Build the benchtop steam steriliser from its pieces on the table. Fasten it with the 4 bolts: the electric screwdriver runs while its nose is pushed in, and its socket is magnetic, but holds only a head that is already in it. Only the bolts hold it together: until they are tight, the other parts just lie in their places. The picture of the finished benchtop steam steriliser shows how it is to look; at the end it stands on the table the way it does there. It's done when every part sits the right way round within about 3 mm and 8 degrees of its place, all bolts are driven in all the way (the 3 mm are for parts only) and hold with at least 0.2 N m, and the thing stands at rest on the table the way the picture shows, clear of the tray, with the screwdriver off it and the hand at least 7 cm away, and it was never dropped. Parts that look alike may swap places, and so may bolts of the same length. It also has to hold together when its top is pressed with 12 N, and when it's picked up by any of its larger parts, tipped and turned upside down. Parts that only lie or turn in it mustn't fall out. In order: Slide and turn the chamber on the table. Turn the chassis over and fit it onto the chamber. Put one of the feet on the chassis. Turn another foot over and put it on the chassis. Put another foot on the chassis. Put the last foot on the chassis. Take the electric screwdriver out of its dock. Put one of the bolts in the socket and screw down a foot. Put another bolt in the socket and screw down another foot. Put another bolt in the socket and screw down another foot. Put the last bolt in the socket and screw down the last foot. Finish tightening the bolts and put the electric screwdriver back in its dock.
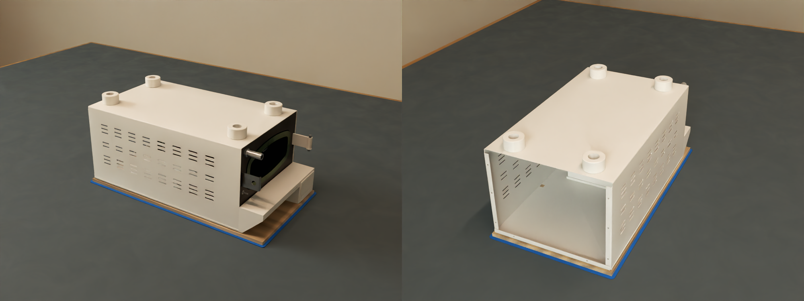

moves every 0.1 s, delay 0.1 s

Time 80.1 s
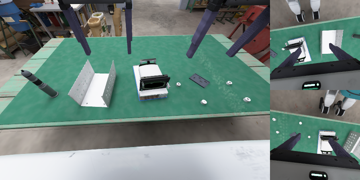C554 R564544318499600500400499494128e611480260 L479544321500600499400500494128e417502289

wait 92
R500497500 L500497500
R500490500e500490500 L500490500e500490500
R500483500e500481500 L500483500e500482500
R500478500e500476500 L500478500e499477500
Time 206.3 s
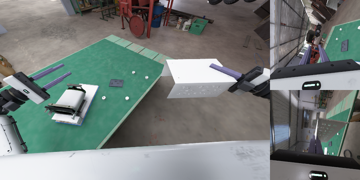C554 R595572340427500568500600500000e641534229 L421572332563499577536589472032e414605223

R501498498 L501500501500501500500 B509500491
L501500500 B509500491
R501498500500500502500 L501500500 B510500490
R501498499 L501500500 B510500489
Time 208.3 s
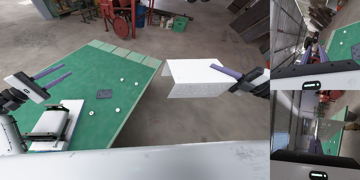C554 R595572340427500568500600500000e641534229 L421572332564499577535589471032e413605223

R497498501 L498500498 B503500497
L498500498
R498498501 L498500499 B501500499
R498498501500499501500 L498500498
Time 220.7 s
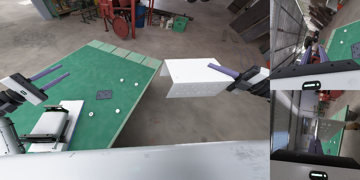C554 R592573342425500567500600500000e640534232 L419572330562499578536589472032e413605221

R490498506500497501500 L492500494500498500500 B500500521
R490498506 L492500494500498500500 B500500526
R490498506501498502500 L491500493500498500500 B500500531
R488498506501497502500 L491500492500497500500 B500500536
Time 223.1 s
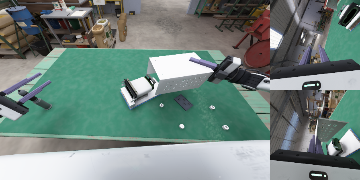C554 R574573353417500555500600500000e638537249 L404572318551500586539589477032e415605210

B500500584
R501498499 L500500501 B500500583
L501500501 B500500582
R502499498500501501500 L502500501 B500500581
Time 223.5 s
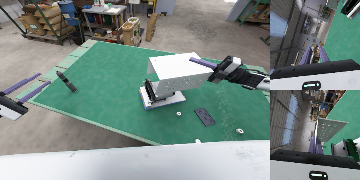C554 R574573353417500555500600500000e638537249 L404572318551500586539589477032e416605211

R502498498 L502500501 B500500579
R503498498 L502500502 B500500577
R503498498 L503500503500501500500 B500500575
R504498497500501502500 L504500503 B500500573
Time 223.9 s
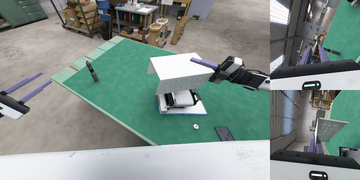C554 R575573352417500556500600500000e638537248 L405572319551500586539589477032e416605211

R505498497 L504499503500501500500 B500500570
R506498496500502501500 L504499503501501500500 B500500567
R507498496 L504500504501501500500 B500500564
R506498496 L505500504500502500500 B500500560
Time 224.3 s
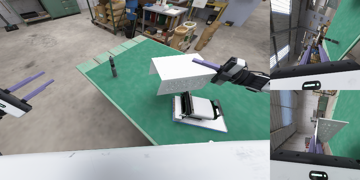C554 R578573351418501558500600500000e639536245 L406572321553499585539589477032e416605213

R506498496501501502500 L506500504 B500500557
R508498496500502502500 L506500505500501500500 B500500553
R508498495500502502500 L506499505500502500500 B500500549
R508498495500502501500 L507500506500502500500 B500500544
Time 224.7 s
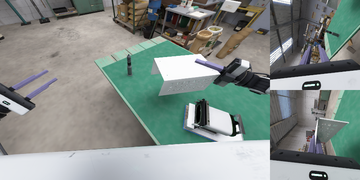C554 R581572349420500560500600500000e639536243 L409572323555500584538589475032e415605215

R508498494500502501500 L507500506500502500500 B500500540
R509498494500502502500 L507500506500502500500 B500500536
R509499494500502502500 L507500505500502500500 B500500531
R509499494500502502500 L508500506500502500500 B500500526
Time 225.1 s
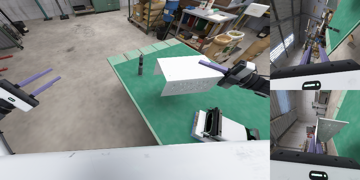C554 R585573346422500562500600500000e640535239 L412572325557500582537589474032e414605217

R510498494500502502500 L509499506500502500500 B500500521
R510498493500502501500 L508499506500502500500 B500500517
R509498493501502501500 L508500506500502500500 B500500512
R509498493501502502500 L508500507500502500500 B500500506
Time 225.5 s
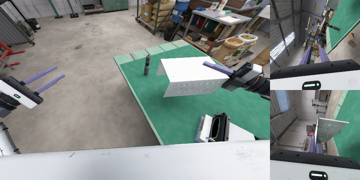C554 R589572344424500565500600500000e640535235 L416572328560500580537589473032e414605219

R511498492500502502500 L510500507500502500500 B497500499
R513498491500503501500 L513500508500503500500 B487500488
R518498486500504501500 L517499510500504500500 B472501474
R524497480500505502500 L522498511501505500500 B458501461
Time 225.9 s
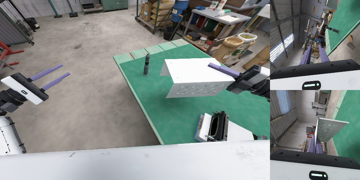C554 R595573339427501568500600500000e641533228 L422572332564500577535589471032e414605222

R525497479500506502500e499498475 L524498511501505500500 B450502453
R519498484500504502500 L519499510500504500500 B449502452
R508498492 L508500505 B454502457
R496498502 L497500500 B464501467
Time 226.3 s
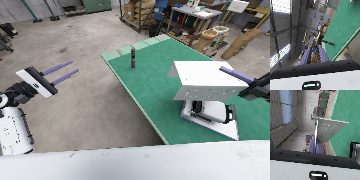C554 R603572334431500572500600499000e640532222 L430571338568499573533589469032e413605229

R486499511500498501500 L487501494500497500500 B480501481
R479499517500496501500 L479502490500495500500 B498500490
R481499516500496502500 L483502493 B515500483
R498500504500499502500 L499502502 B529499466
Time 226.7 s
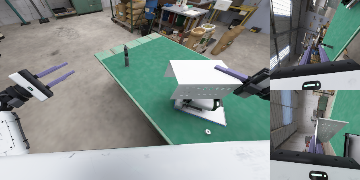C554 R597571338428500569500600500000e641533227 L423571334565499576535589471032e413605224

R516500490500503501500 L515500511500503500500e503498511 B538499453
R521500484500505501500e498497479 L520499513500505500500 B540498450
R511499490 L511500507e501498509 B533499458
R497498501500499502500e500502502 L497500497500499500500 B520499475
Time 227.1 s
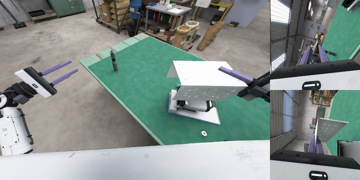C554 R603572333431501573500600499000e640532221 L429571337568500573533589469032e413605228

R482496512501496502500 L483499486500496500500e501499487
R475497517501494501500 L476500482500495500500
R479496514501495502500 L480499485500495500500
R489499508500498502500 L489500492
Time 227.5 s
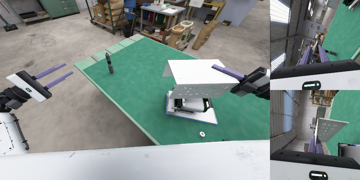C554 R594572340426500567500600500000e641534230 L421572332563500577535589471032e414605223

R496499504 L496499498
R499498500500500501500
L499500500
R500498500
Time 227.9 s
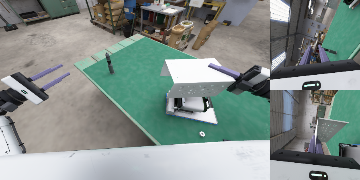C554 R593573341426501567500600499000e641534230 L420572331563500578536589471032e413605222

L500500499
hold
R500499499 L500500500
hold
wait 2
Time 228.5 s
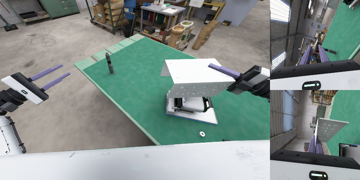C554 R593573341426500567500600499000e641534231 L420572331563500578536589472032e413605222

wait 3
R504499497500501501500
R512500492500502501500
R521501487500504502500
R530503483501506502500
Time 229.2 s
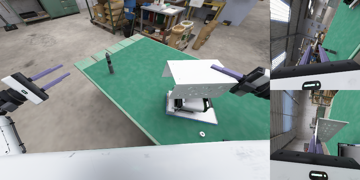C554 R599573338428501570500600499000e641533227 L420572331563500578536589472032e413605222

R535504479501507502500
R537505477500508502500
R536506477500508501500
R537507477500508501500
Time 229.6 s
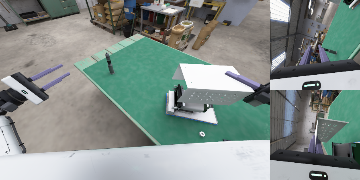C554 R615576328437500578500600500000e640530218 L420572331563500578536589472032e413605222

R536507478500508502500e497500484
R532505479501507502500
R525503483501505501500
R519502488500504501500
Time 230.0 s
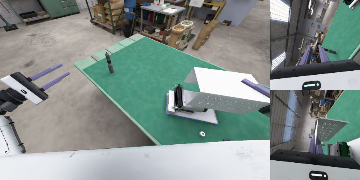C554 R629579319446500584500600500000e638529213 L420571331563500578536589472032e413605222

R510501493
R504499497
hold
R499498500501501501500
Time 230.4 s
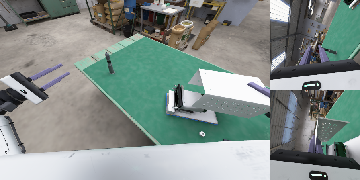C554 R632579317447500585500600500000e638529212 L420571331563500578536589472032e413605222

hold
hold
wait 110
R500500500
R499508501
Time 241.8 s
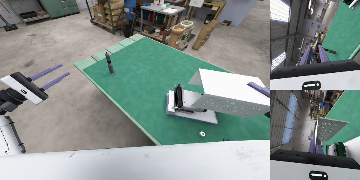C554 R632579317448500585500600500000e638529212 L420571331563500578536589472032e413605222

R497516501501499501500
R495521501
R494523501500499501500
R494524502e504504527
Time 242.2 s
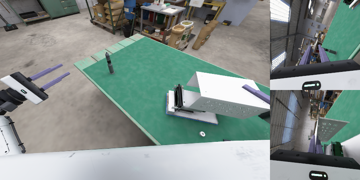C554 R631587318447500585500600500000e640532219 L420571331563500578536589471032e413605222

R494523502500499501500
R495525502500498501500
R495524502
R494521502500499501500
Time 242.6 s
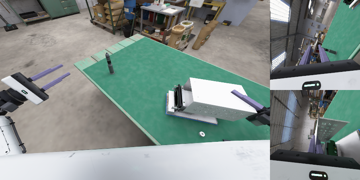C554 R629600319445500584500600500000e640536233 L420572331563500578536589472032e413605222

R493517502500499501500
R492513504e498509515
R491512505500498502500
R491509505e498509509
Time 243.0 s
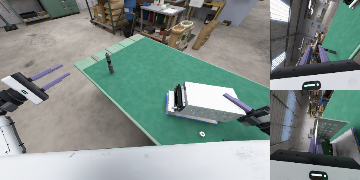C554 R626607320444500583500600500000e639540241 L420571331563500578536589471032e413605222

R492508504500499501500 Le501497500
R495503502e499504502
Le502497499
R500500499e500501496
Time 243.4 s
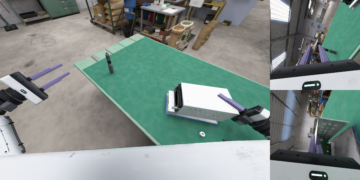C554 R623610322443500582501600500000e639541243 L420571331563500578536589471032e413604222

Le501497499
Re500501497
Re500500497
Re501502495
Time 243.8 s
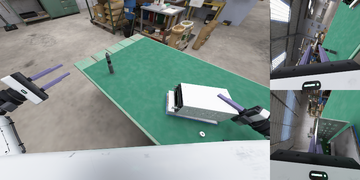C554 R623611322443500582500600500000e639542244 L420572331563500578536589472032e413605222

Le500500500
Re500500498
Le501498500
hold
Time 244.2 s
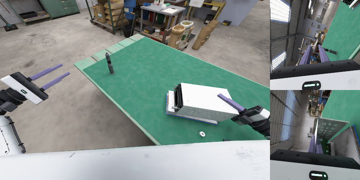C554 R623610322443501582501600500000e639542243 L420571331563500578536589471032e413605222

hold
hold
hold
hold
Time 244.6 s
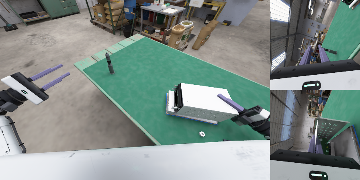C554 R623611322443501582501600500000e639542243 L420572331563500578536589471032e413605222

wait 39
R498497501
R496497501
R496497500
R496497499
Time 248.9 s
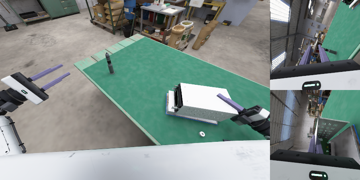C554 R622610322443501582501600500000e639542243 L420572331563500578536589472032e413605222

R497497497
R497498496
R497499496
R496499496501501502500
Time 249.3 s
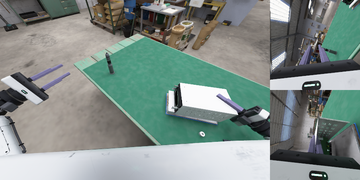C554 R621610320444500583500600500000e639541241 L420572331563500578536589471032e413605222

R495499496
R496499498500500501500
hold
hold
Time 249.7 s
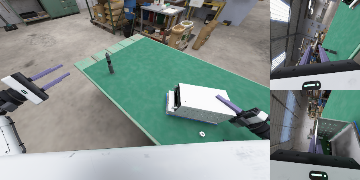C554 R620611320446501584500600499000e639540240 L420572331563500578536589472032e413605222

R499498499
hold
hold
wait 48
R498501499
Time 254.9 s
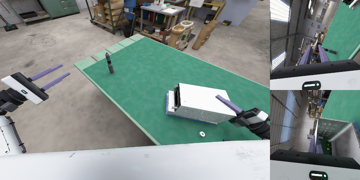C554 R620611320446501584501600500000e639540240 L420572331563500578536589472032e413605222

R497504499500498500500
R497505499
R498504499
R499502499
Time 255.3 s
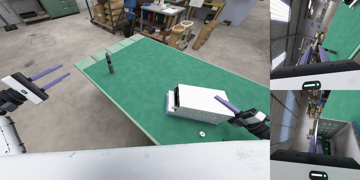C554 R619613320446501584501600499000e639542242 L420572331563500578536589472032e413605222

R499502499
R499502500
R500502501e500502497
R500502503501499500500 Le500500500
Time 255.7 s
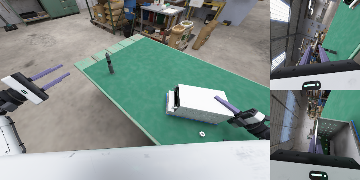C554 R619613320446501584500600499000e639542242 L420571331563500578536589471032e413605222

R501501505e499503500
R502500507501500499500 Le501498499
R502500508502500499500e499503501
R502501507503500499500 Le501497500
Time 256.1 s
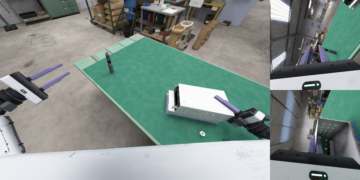C554 R620613321446501584500600499000e639543243 L420571332563499578536589472032e413605223

R501501507504500499500
R501501505
R500501503504500499500
R500501502
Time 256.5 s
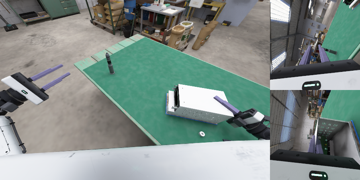C554 R620614320446500584500600500000e639544243 L420572332563500578536589472032e414605222

R499501501502499500500
R498501500501499500500
R498502500
R498502500500499501500
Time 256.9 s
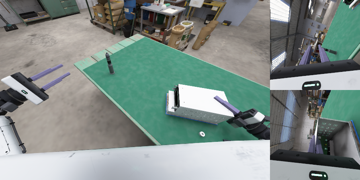C554 R620614320446500584500600500000e639543243 L420572331563500578536589472032e413605222

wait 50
R498503500500500499526
hold
hold
hold
hold
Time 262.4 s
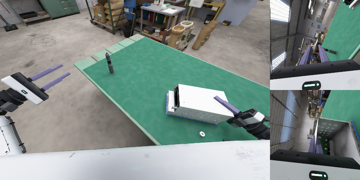C554 R619614320446501584500600500009e639544243 L420572331563500578536589472032e413605222

hold
hold
hold
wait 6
R502500499
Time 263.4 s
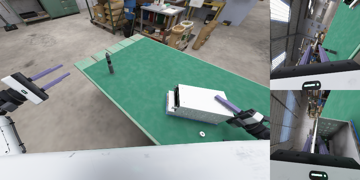C554 R619614320446501584501600500026e639544243 L420572331563500578536589472032e413605222

R509500498
R517500496
R523500495
R526500494
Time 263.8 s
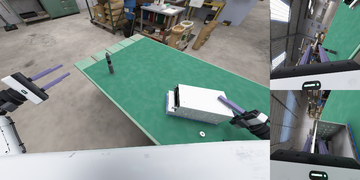C554 R626614318446501584501600500026e639545243 L420572331563500578536589472032e413605222

R526499494
R527499494
R527499495
R526499495e497514499
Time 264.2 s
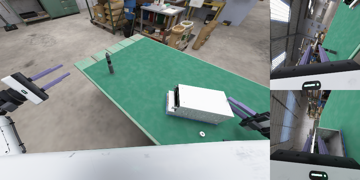C554 R638614316445501584501600500026e637549245 L420572331563500578536589472032e413605222

R520499496
R514500496
R507500499
hold
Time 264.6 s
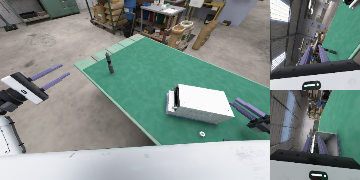C554 R644614314446501584501600500026e636554245 L420572331563500578536589472032e413605222

hold
hold
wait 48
R500497498499499499500
R500493495499497497500
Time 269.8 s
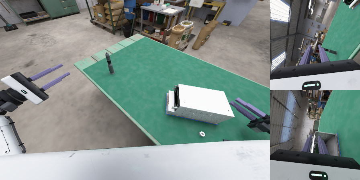C554 R644613314446501584501600500026e637553245 L420572331563500578536589472032e413605222

R502495491498495493500
R502501486497492489500
R503504483497490486500
R503504482497489485500
